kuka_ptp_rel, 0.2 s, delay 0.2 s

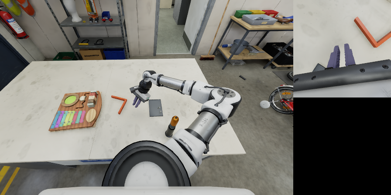R joints 55 88 -104 107 -66 69 -95, 655 74 89, -26 41 -87, 68 72 14, 14. Torso joints 667. Base. Head 0 52. Camera 245 0 691, 62 0 -79, 0 -100 0

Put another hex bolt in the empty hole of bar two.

PTP_REL {A1 2.41, A2 -1.80, A3 0.28, A4 -6.81, A5 3.43, A6 4.65, A7 -5.08}
